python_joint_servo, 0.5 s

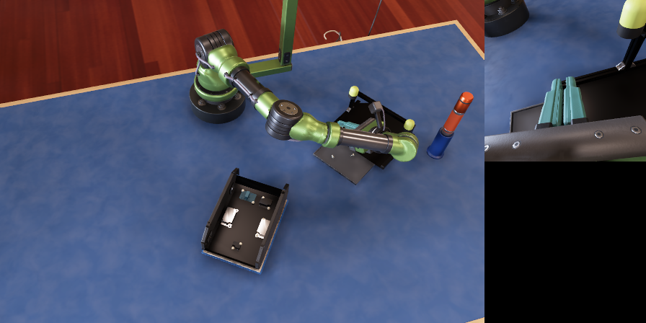R joints -14 86 71 64 -93 151 -7, 222 304 48, -79 -37 -48, -42 91 -1, 6. Camera 962 -178 1086, -55 15 -82, 26 97 0
arm.servo_j([-0.241, 1.502, 1.242, 1.123, -1.616, 2.636, -0.120])
arm.gripper.move(0.006)

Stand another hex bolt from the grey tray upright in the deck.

arm.servo_j([-0.369, 1.440, 1.036, 1.039, -1.665, 2.810, -0.475])
arm.gripper.move(0.004)
